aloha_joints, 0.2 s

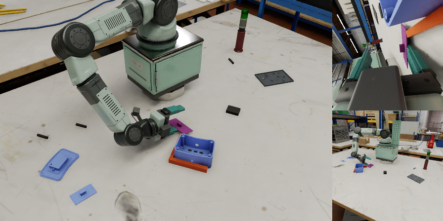R joints 82 85 35 105 -2 64 -54, 241 -127 57, -4 97 -26, 2 -26 -97, 80. Camera 875 -688 816, -59 48 -65, 63 78 0
[1.432, 1.479, 0.606, 1.832, -0.026, 1.119, -0.946, 0.85]

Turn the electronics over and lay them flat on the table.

[1.446, 1.464, 0.604, 1.826, -0.026, 1.112, -0.946, 0.85]
